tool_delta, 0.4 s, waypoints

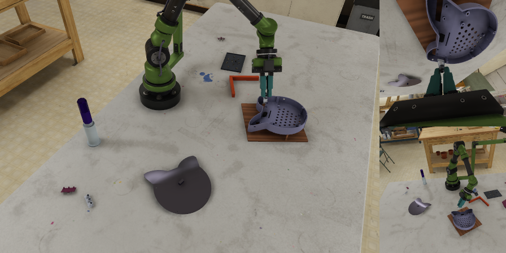R 279 667 845, 5 82 -57, 100 -7 -2, 10. Camera 811, 1 70 71, 100 -1 0

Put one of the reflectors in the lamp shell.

R489478545508499524498
